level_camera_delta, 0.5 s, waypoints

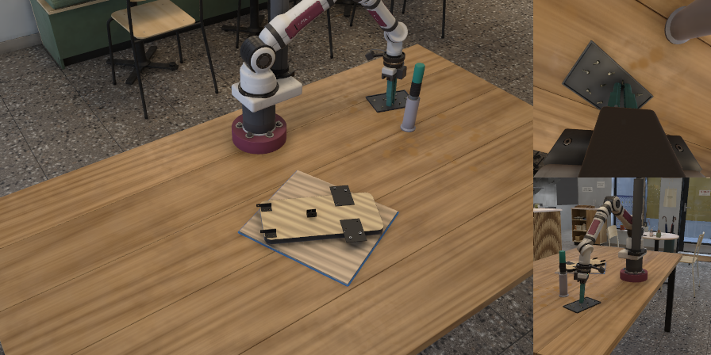R 410 1029 1580, 6 100 -5, -60 0 -80, 6. Camera 1045, 0 65 76, 100 0 0

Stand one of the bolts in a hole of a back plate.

R437408374478470516494
